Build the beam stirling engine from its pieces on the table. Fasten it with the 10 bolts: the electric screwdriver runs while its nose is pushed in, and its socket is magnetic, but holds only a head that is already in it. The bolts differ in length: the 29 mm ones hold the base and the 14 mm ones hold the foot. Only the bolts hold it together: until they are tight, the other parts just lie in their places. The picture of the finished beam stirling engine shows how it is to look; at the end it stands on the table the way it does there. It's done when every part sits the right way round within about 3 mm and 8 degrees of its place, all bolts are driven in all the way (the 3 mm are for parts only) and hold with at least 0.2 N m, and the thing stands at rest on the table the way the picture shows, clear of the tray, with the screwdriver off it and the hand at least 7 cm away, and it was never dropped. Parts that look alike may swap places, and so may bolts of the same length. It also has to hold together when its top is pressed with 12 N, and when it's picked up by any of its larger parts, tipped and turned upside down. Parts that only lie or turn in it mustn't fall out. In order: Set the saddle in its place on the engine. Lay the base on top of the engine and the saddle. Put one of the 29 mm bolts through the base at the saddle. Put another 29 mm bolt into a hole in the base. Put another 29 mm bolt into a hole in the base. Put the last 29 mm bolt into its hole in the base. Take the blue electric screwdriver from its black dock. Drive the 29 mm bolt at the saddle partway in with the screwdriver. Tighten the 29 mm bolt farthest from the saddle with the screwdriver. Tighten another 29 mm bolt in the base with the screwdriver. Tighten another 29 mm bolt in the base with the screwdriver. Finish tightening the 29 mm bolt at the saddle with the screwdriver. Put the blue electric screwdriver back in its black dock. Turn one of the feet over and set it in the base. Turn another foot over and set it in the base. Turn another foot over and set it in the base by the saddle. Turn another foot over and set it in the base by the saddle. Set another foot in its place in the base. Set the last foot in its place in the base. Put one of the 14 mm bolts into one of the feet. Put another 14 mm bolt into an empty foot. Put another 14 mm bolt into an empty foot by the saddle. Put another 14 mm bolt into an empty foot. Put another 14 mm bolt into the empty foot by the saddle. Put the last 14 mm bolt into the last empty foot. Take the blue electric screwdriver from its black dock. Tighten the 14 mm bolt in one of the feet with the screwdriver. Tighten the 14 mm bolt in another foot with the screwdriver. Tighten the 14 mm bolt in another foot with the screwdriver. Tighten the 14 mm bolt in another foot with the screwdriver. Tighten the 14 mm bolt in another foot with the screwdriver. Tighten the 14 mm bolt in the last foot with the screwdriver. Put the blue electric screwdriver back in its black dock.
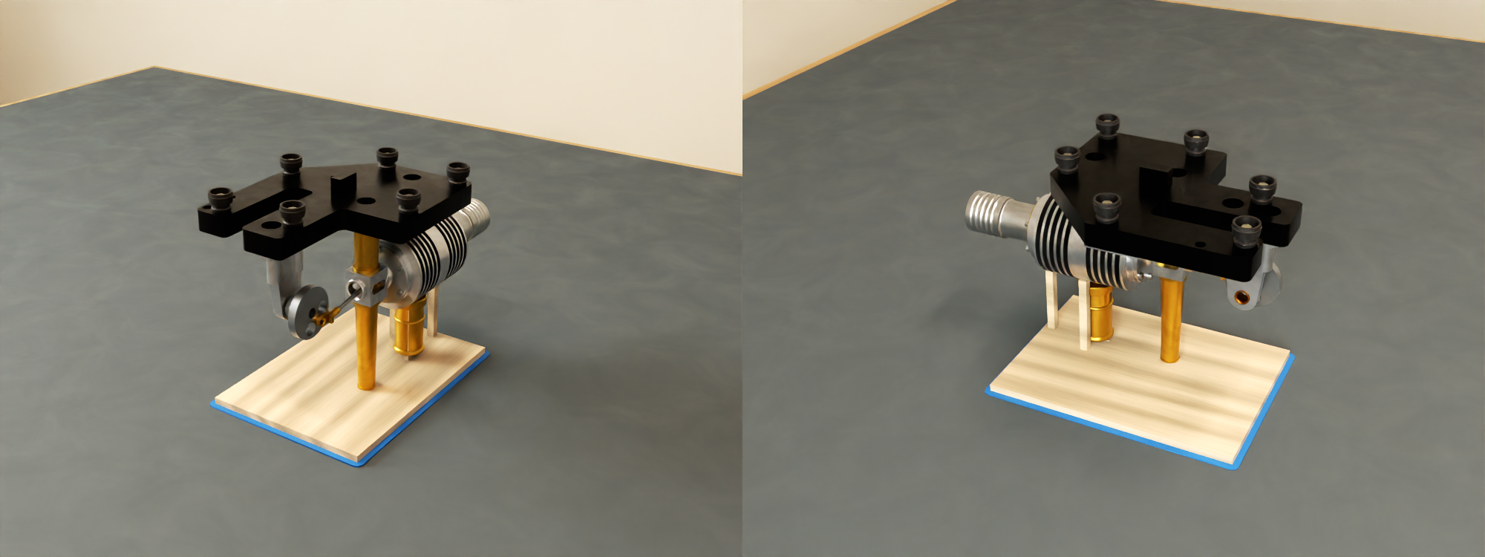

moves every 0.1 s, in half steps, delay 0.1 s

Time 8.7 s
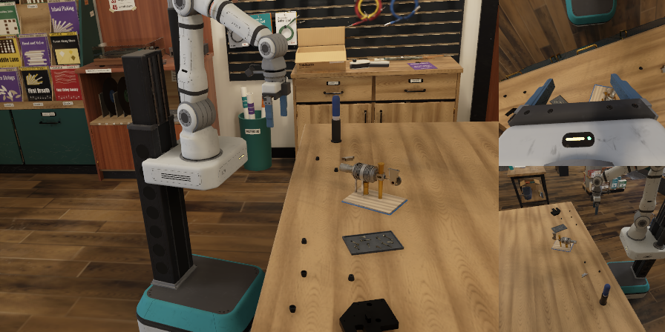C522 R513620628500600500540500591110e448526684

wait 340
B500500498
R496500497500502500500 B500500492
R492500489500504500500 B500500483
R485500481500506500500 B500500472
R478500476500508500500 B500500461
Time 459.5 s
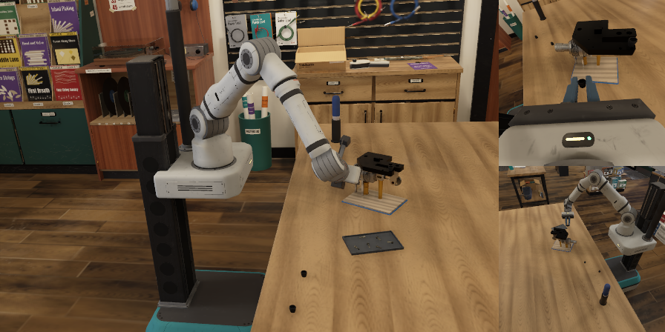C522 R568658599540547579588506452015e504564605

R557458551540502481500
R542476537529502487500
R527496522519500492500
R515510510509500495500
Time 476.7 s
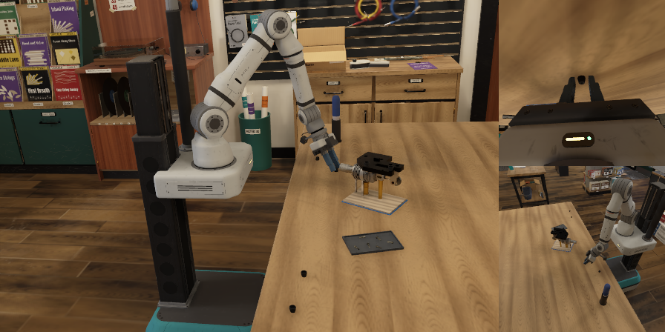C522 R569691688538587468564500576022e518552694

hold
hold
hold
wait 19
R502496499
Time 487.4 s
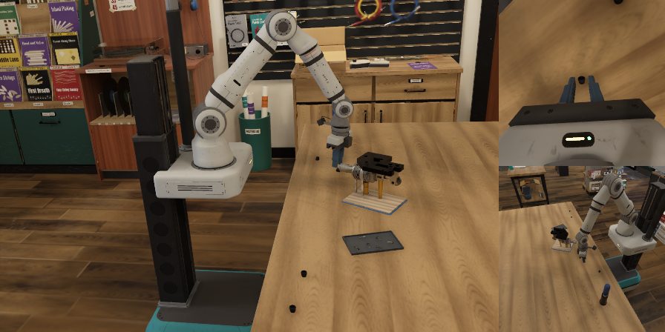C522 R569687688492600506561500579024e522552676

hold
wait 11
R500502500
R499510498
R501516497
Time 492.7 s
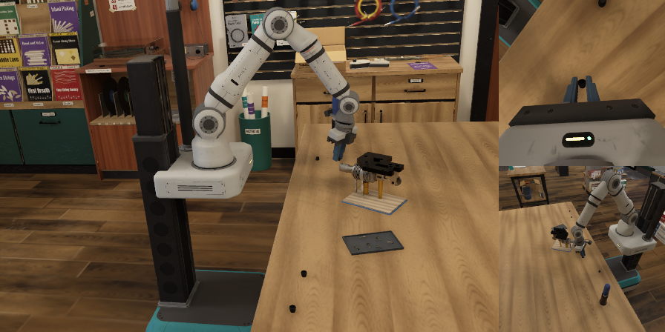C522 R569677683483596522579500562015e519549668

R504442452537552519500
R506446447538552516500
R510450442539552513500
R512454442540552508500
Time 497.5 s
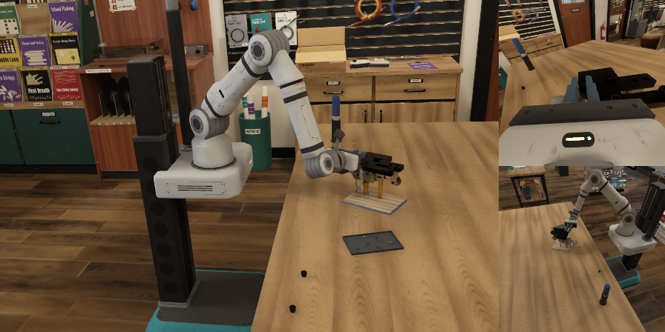C522 R580652628568515572572504431015e510560615

hold
R501502502
hold
R500502500
R500502500
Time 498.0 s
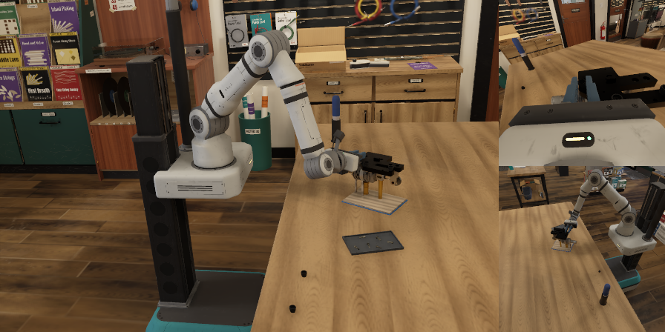C522 R580652628568515572572504431015e510560615

R500502500
R500502500
R500502500
R500502500
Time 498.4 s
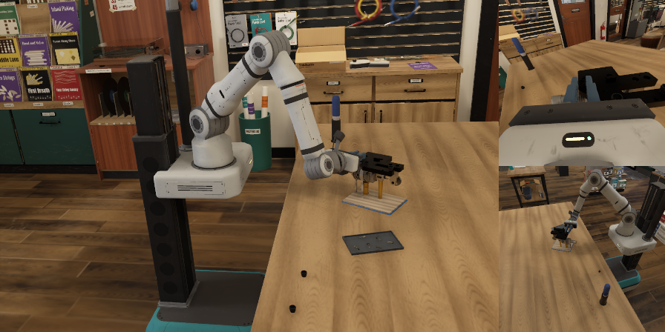C522 R580653628568515572572504431015e510561614

hold
R498502501
hold
hold
R500502500
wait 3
R500502500500500500514
R500502500500500500509
hold
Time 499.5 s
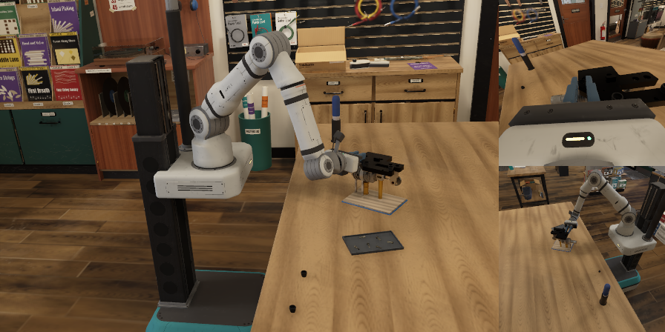C522 R580653628568515572572504431015e510561614

hold
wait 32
R501500502
R500488500
R499474503498498501500
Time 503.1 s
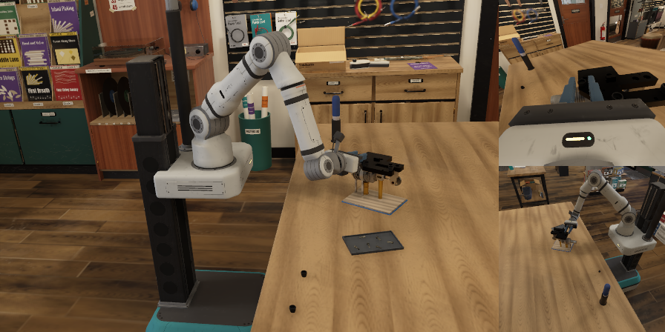C522 R580653628568515572572503431024e511561614

R500466516494494506500
R502466538488488511504
R505474570475476520500
R505482595464466526500
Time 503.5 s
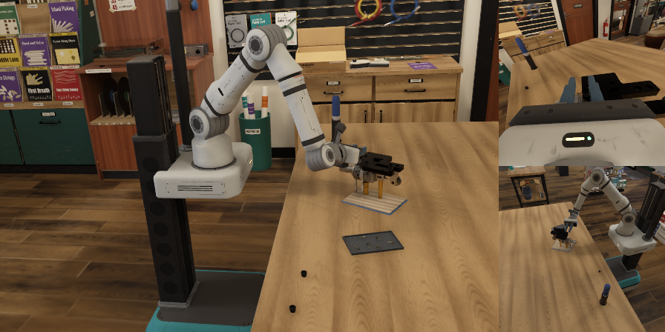C522 R581647631564520574575504434024e508555619

R499492609456462528497
R492500608452462525500
R486506605450460522500
R482508602450460520500
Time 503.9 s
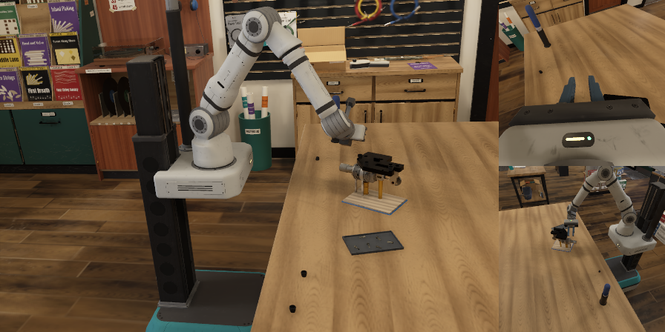C522 R580645653539552576589502454025e505544638

R479514602449460516500
R478518600448462512500
R475524597447462508500
R471526595448460505500
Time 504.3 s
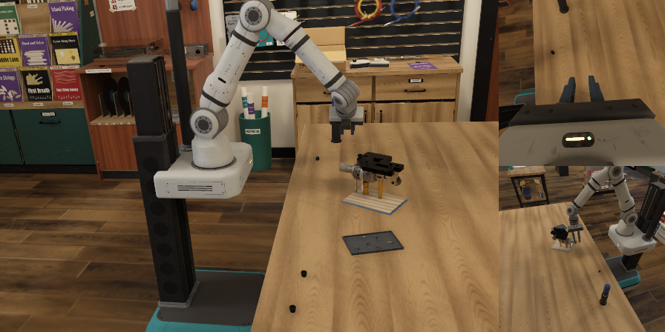C522 R576649674511580559598501480025e503539655

R464532589447460503500
R464536585447460499500
R462540581447460494500
R464542578447460490500
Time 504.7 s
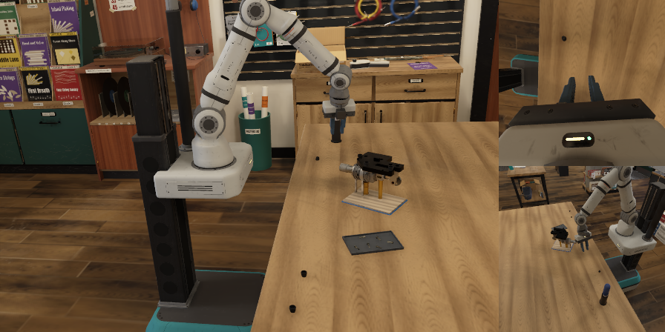C522 R569655693498597526600500507025e501537671

R465550575450462486500
R468558571450462483500
R469566564451460481500
R469570557455462479500
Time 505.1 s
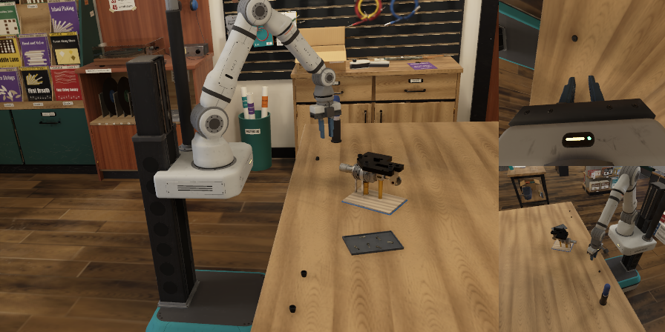C522 R562666708505599489594499535025e501540688

R473568548461466478500
R476560540466470479500
R483548527476480485500
R492538515488488490500
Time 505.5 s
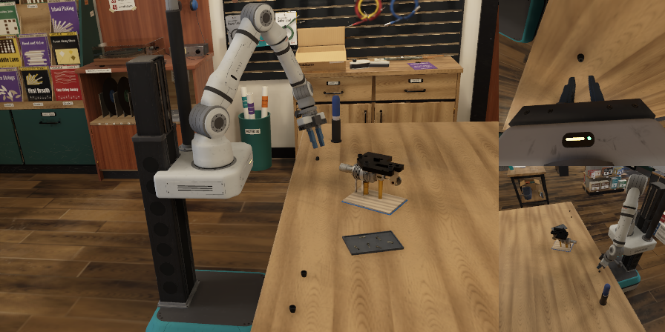C522 R556680719524590465582500557025e503548707

R498528505495494496500
R500520500499498498500
R500510500
hold
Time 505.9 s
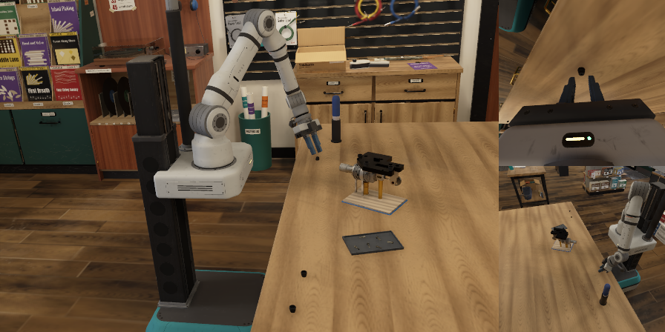C522 R555686721530587461579500562025e505553714

hold
hold
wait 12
R500504500
R500512500
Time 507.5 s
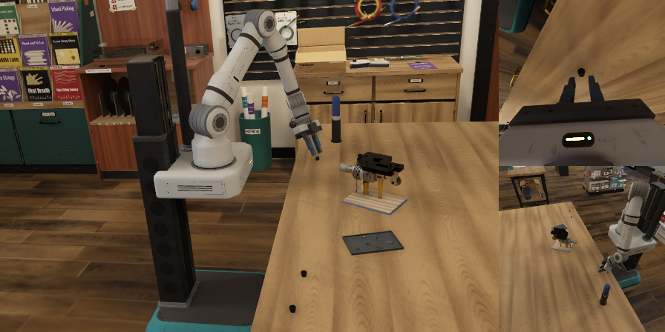C522 R555687721530587461579500561025e505553714

R500516500
R500518500
R500516500
R500512500
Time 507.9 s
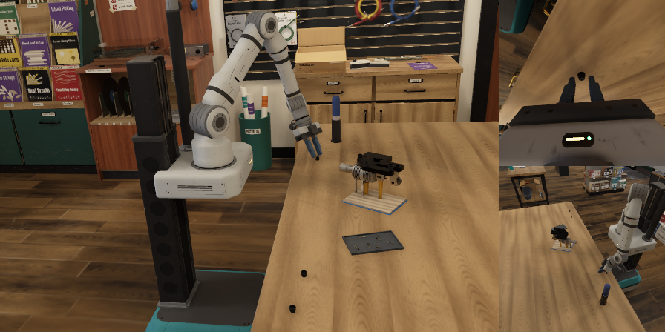C522 R555690721530587461579500561025e507555715

R502506499
hold
hold
R498500501500500500475
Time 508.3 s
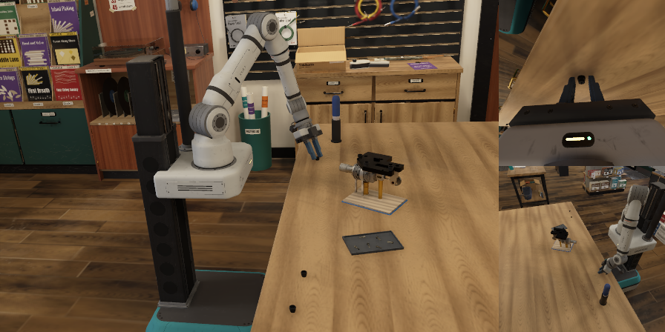C522 R555691721530587461579500562025e508556716

hold
hold
hold
hold
